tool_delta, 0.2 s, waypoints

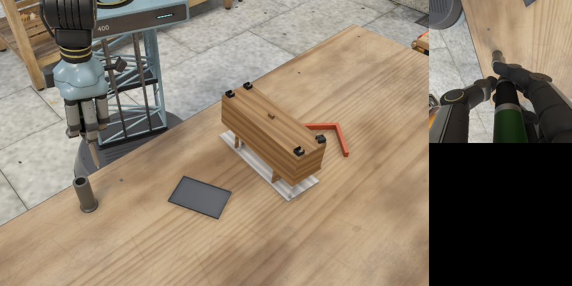R -290 607 660, -12 99 -9, 52 -1 -85, 24, tips 0 -16 176, 30 -4 174, 0 31 179, -30 -4 174. Base. Camera 1638, 0 71 71, 100 0 0

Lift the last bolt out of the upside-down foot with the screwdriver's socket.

R462482514500500500485t500513495i500500499m500477492r500500500 B500500500
